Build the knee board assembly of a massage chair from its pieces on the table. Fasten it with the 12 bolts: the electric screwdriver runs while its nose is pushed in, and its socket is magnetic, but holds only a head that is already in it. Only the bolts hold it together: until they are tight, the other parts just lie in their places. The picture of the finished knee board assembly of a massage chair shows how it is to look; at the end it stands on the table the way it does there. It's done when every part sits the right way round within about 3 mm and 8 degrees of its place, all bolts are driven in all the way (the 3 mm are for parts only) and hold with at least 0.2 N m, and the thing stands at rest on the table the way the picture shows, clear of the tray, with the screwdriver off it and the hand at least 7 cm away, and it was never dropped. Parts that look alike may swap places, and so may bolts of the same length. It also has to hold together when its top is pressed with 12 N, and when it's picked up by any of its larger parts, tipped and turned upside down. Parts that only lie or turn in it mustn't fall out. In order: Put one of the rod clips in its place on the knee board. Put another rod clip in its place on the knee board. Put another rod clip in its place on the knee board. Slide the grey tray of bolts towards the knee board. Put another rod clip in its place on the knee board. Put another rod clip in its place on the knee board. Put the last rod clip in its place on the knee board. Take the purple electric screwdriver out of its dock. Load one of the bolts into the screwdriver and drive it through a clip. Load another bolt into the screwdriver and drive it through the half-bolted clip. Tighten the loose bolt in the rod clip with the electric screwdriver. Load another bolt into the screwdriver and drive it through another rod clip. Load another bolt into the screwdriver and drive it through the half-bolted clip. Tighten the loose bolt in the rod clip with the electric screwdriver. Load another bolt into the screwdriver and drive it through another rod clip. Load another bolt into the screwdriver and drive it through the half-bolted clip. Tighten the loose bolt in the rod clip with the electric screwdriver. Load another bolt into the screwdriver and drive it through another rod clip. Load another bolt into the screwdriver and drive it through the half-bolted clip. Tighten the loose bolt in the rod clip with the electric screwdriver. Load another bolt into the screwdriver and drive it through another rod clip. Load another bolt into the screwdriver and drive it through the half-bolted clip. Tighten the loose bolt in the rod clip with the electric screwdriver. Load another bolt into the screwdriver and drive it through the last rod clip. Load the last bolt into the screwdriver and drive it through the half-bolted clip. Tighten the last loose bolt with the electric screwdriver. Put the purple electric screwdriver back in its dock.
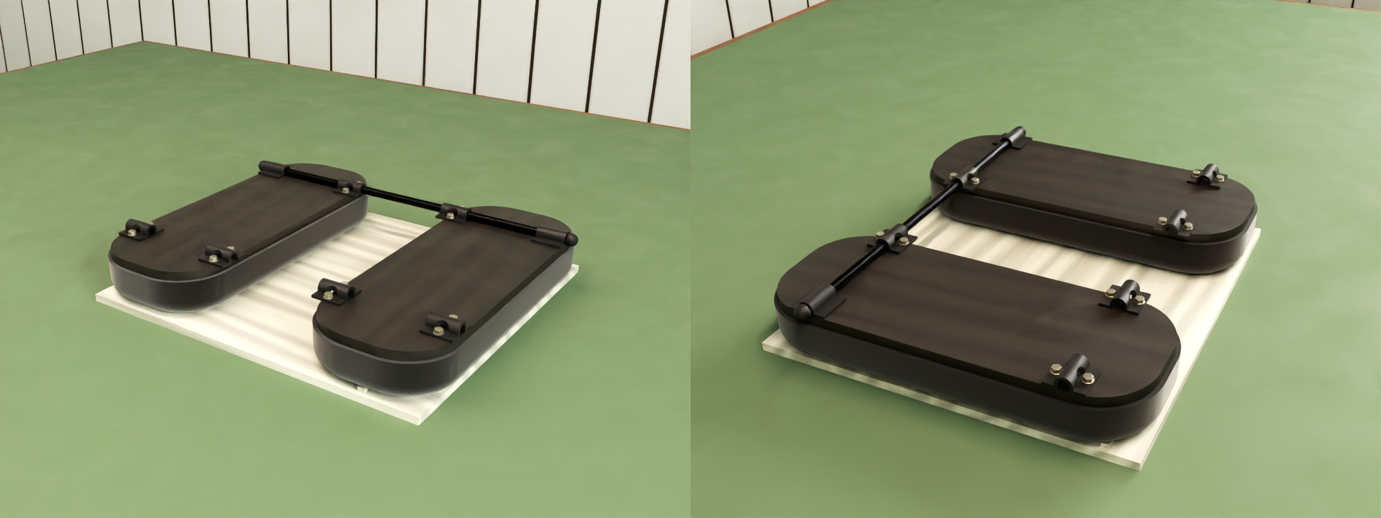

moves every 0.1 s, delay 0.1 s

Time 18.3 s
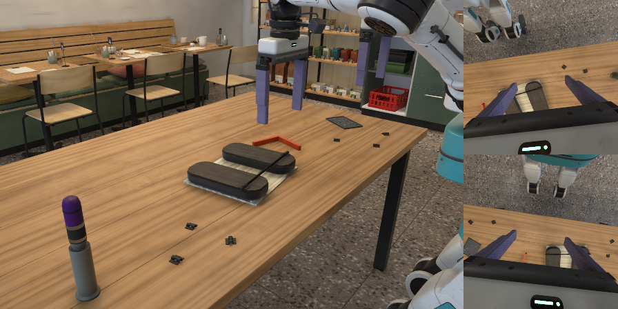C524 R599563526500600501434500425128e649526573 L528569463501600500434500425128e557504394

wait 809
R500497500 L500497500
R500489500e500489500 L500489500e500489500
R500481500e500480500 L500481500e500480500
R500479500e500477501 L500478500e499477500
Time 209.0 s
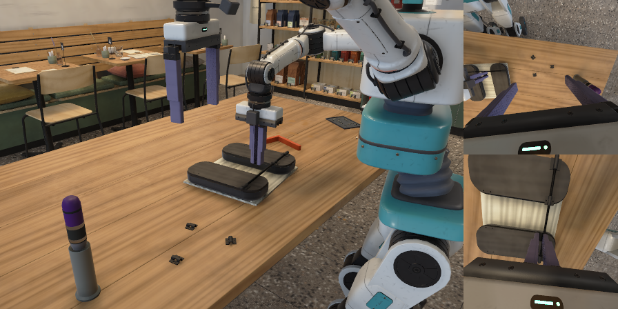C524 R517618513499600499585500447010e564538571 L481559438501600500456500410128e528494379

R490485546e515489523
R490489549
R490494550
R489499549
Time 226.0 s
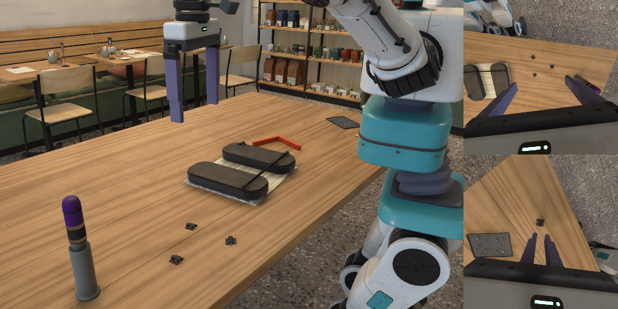C524 R655628623499600500516500401020e699538568 L481559438501600500456500410128e527494379

R505516503
R501510501
hold
hold
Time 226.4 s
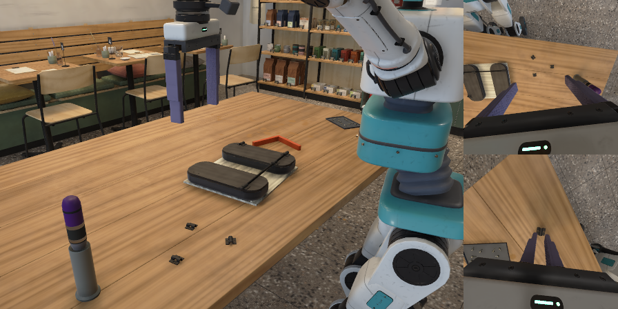C524 R657634625499600500516501401020e699539569 L481559438501600500456500410128e527494379

hold
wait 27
R500502500
R503508501
R505514502
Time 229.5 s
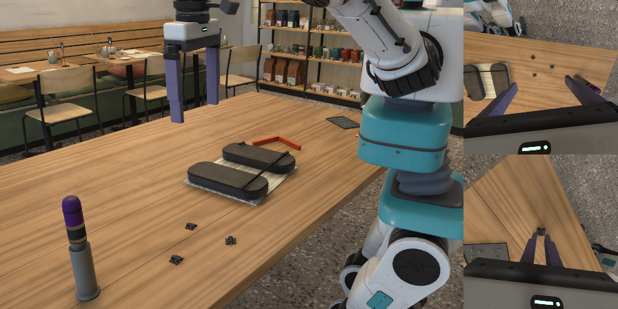C524 R657635625499600501516501401020e698539569 L481559438501600500456500410128e527494379

R503515502
R501512501
R500507501
hold
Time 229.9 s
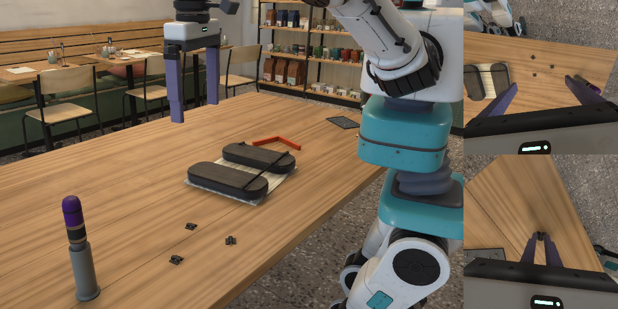C524 R658640625499600500516501401020e697540570 L481559438501600500456500410128e527494379

hold
R500500500500500500480
hold
hold
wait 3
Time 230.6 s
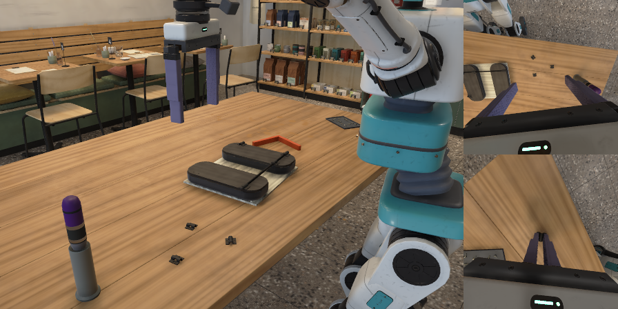C524 R658641625499600501516501401011e697540570 L481559438501600500456500410128e527494379

hold
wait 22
R499494500
R498486499
R491476498e502496497
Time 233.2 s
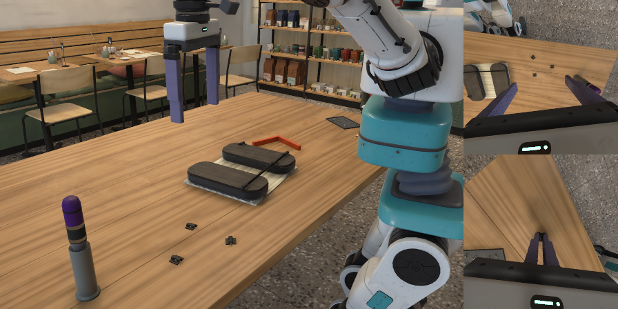C524 R658639625499600500516501401010e698539570 L481559438501600500456500410128e527494379

R479469496500499500500
R468468492499497499500
R460472488499495499500e494497511
R455478485499494500500
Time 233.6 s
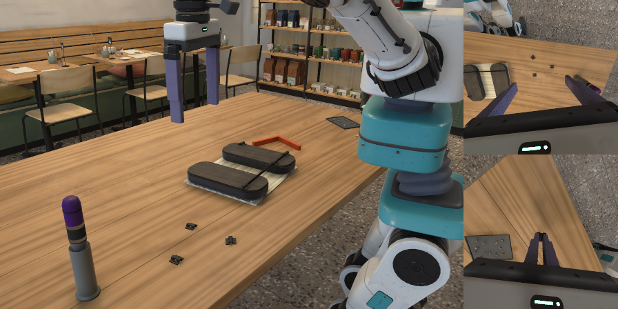C524 R647626623500600500519500402010e697537572 L481559438501600500456500410128e528494379

R453482484500494501500
R452485482500493500500
R452487480499492500500
R453489479499493501500e479502525
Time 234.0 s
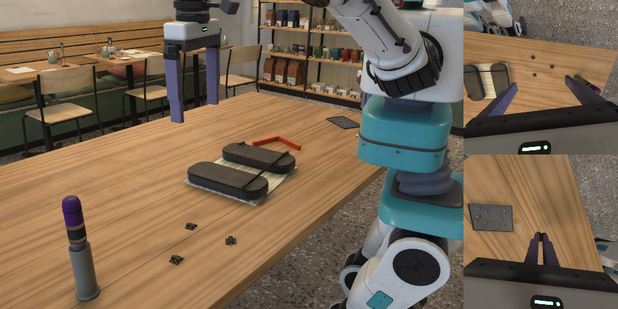C524 R630619616500600501527501404010e693536578 L481559438501600500456500410128e527494379

R453490479500493501500
R453491478500493500500
R453494475499493500500
R455496473499493501500
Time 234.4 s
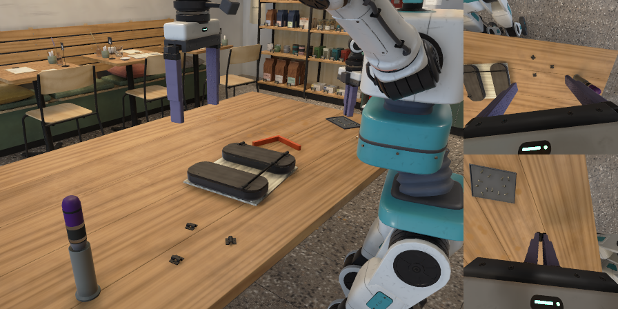C524 R606614605500600500539500408010e677536593 L481559438501600500456500410128e528494379

R457496472500493501500
R457496471500493501500
R456498470500492500500e451495523
R457499469499492500500
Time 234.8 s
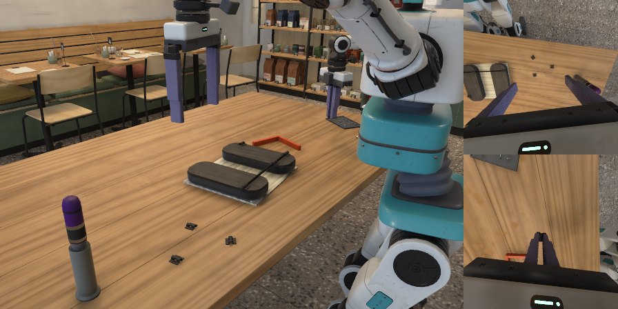C524 R587612593499600500548501412010e658534604 L481559438501600500456500410128e528494379

R459499468499493501500e448494515
R460499467500493501500 Le500502500
R460499466500493501500e445495507
R461499465499493500500 Le501502500
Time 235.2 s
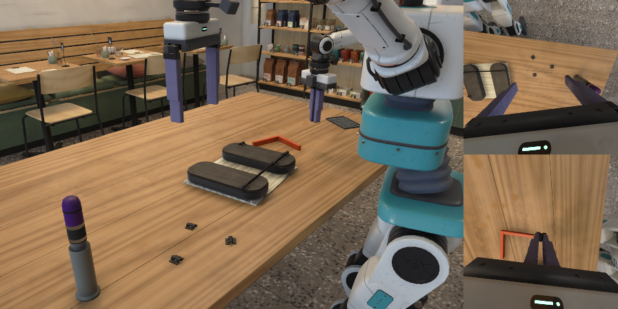C524 R572612580499600500557500418010e640533608 L481559438501600500456500410128e527493379

R461498465500493501500e444494498
R463500463500493501500 Le501503500
R463500461500492501500e445496489
R465502459499492500500 Le500503500
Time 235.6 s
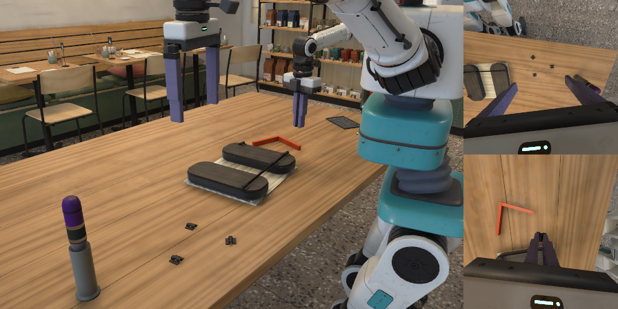C524 R553612562500600500566500425010e609532606 L481559438501600500456500410128e527493379

R465500460499493501500e450498481
R468503459500493501500
R468503458500493501500
R469505457499493500500
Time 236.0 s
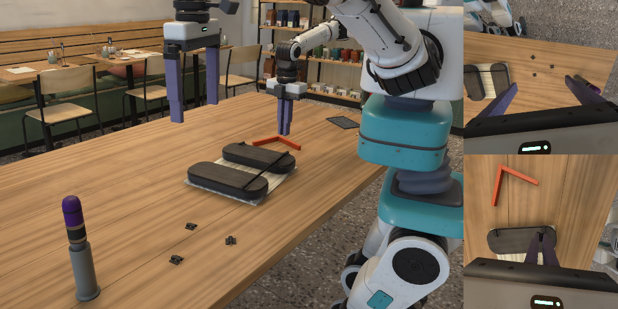C524 R538613544500600500574500433010e587533596 L481559438501600500456500410128e527493379

R470504457499493501500e460503468
R473505456500493501500 Le501502500
R475506456500493501500
R478508457500494501500e471506464
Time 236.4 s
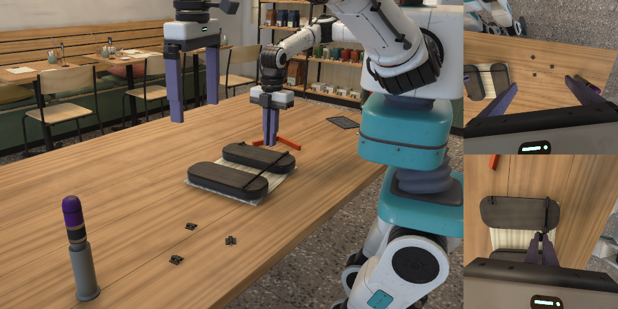C524 R526615525500600500581500441010e570536581 L481559438501600500456500410128e527494379

R480509459500495501500 Le500500500
R484512464e480508468
R488512471499499501500
R491510480499499501500
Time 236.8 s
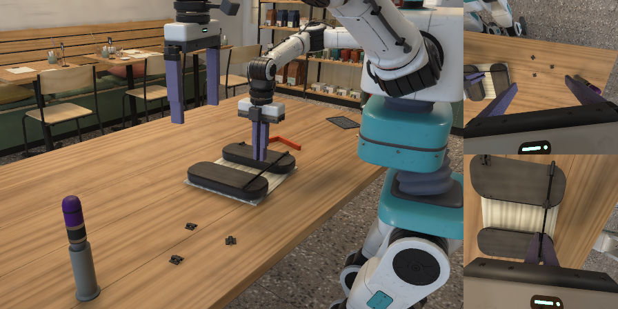C524 R518619508500600500584500446010e561538566 L481559438501600500456500410128e527494379

R496512488
R499509494
R500504499
hold
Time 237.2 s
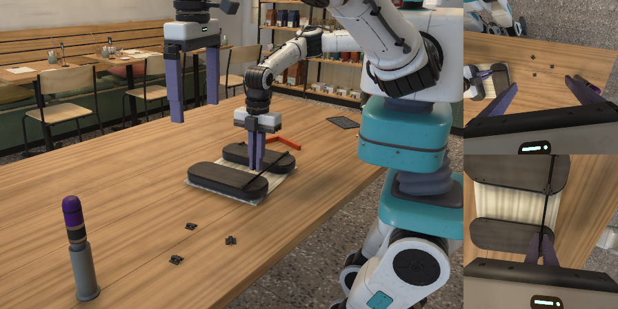C524 R516624503499600499585500447010e560541563 L481559438501600500456500410128e527494379

hold
hold
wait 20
R501502502
R503505505
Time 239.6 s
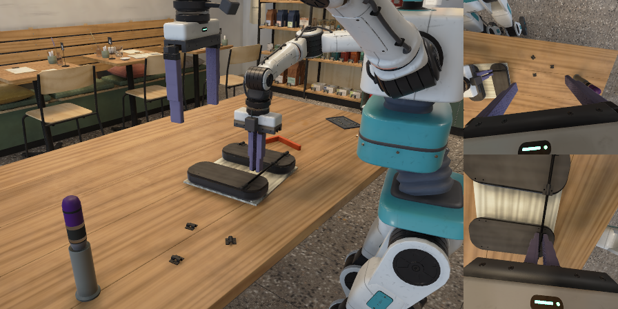C524 R517624503499600499585500447010e560541563 L481559438501600500456500410128e527494379

R504508506
R504510506
R504510504
R503508502
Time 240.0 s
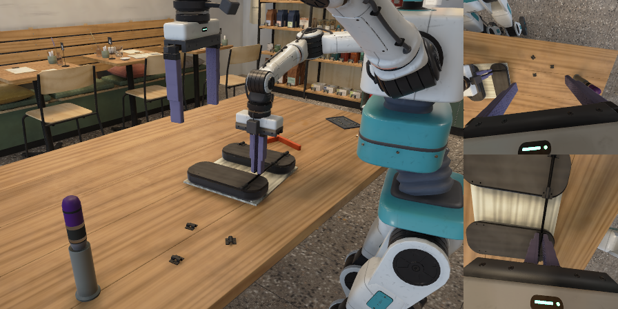C524 R518627506499600499585500447010e562543566 L481559438501600500456500410128e527494379

R501505500
hold
hold
hold
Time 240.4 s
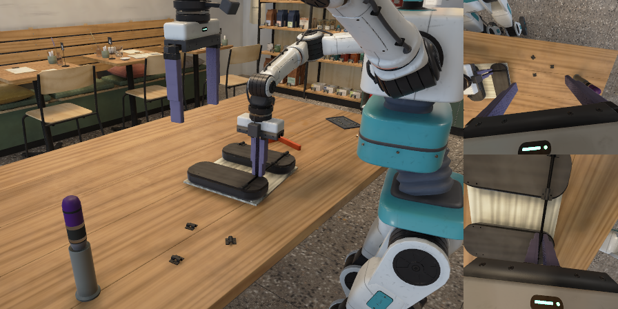C524 R519629506499600499585500447010e562543566 L481559438501600500456500410128e527494379

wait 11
R500502500
R499502500
hold
hold
hold
R500499500
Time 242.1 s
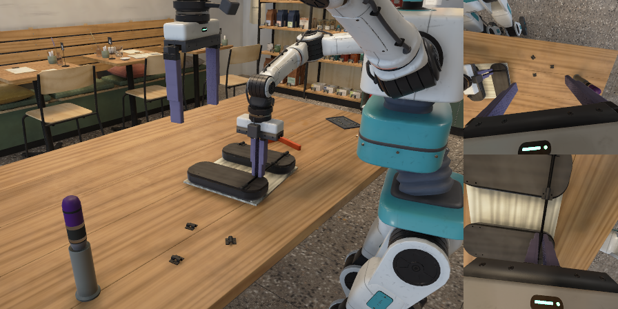C524 R519629506499600499585500447010e562544566 L481559438501600500456500410128e527494379

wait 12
R500501500
hold
R500502501
R500502501500499500514
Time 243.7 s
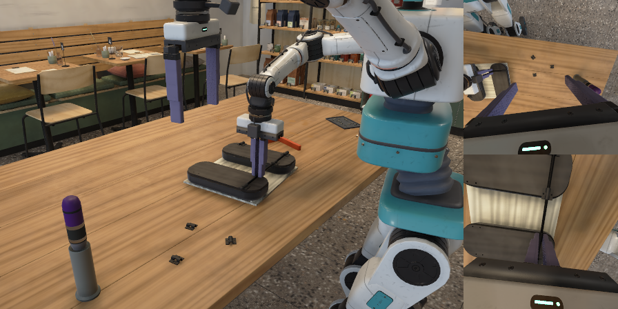C524 R519629506499600499585500447010e562544566 L481559438501600500456500410128e527494379

R500502501500500500510
hold
hold
hold
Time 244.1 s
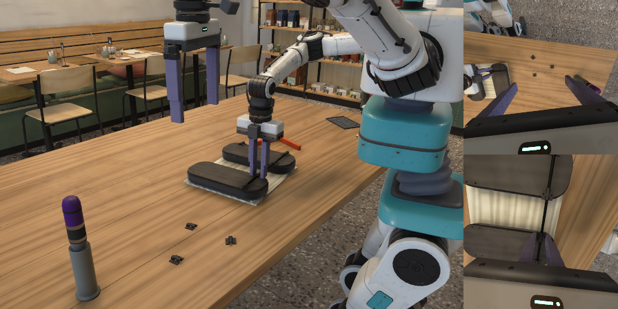C524 R518630506499600499585501447020e562544566 L481559438501600500456500410128e527494379

hold
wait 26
R501500500499500500505
R500499499496500502500
R498497498492500505500
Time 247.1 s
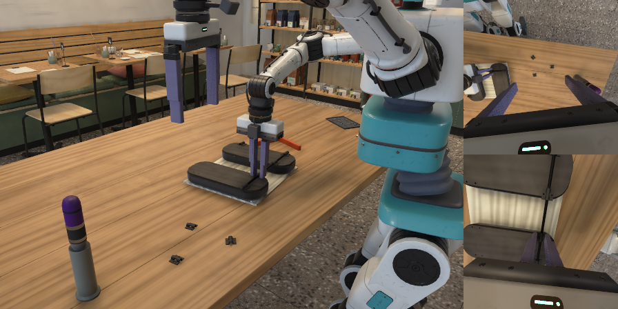C524 R519630506499600498585500447020e563544567 L481559438501600500456500410128e527494379

R496497498488500508500e515501525
R496497498486500509500
R497497498485500510500
R498497497484500510500
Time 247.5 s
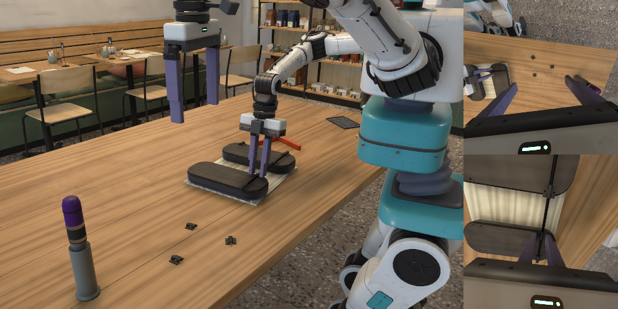C524 R517629505489598483585500447025e568545576 L481559438501600500456500410128e527494379

R498499497487500508500
R498502498491500506500
R499504499495500503500
hold
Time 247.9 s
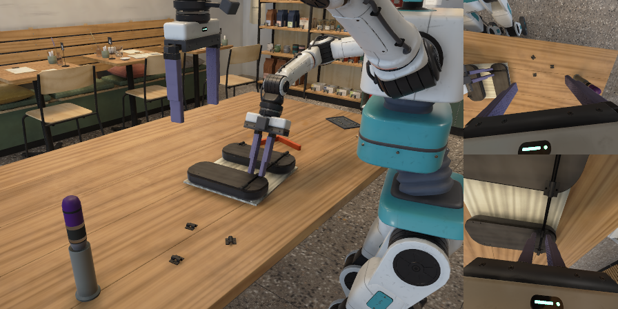C524 R517628504477591464585501447025e578551586 L481559438501600500456500410128e527494379

hold
hold
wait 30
R501500499
R503498498
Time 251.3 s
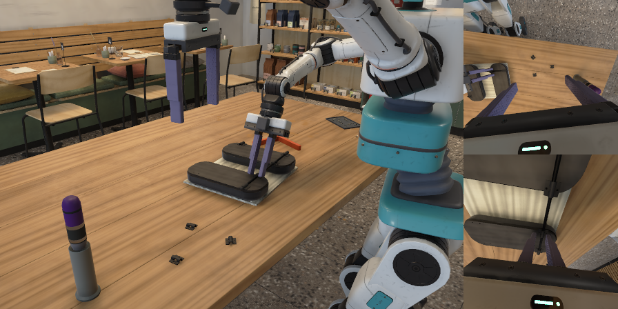C524 R517628504477590463585500447025e578551586 L481559438501600500456500410128e527494379

R503498497
R502501499
R502503499
hold
